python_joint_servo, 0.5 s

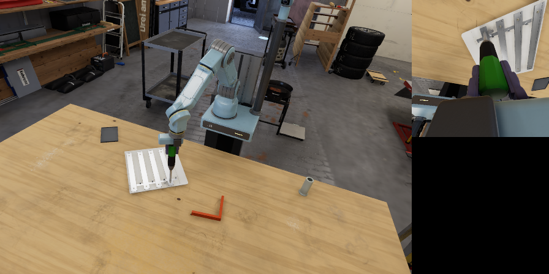R joints -1 42 -14 94 -1 53 -63, 607 -79 970, 0 0 -100, 51 -86 0, 33. Torso joints 575. Base. Camera 1406 258 1691, -79 -20 -58, -33 93 12
arm.servo_j([-0.015, 0.734, -0.240, 1.642, -0.022, 0.923, -1.106])
arm.gripper.move(0.033)
torso.move(0.575)
base.move(0.000, 0.000, 0.000)

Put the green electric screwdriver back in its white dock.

arm.servo_j([-0.055, 0.619, -0.294, 1.556, -0.122, 1.168, -1.153])
arm.gripper.move(0.000)
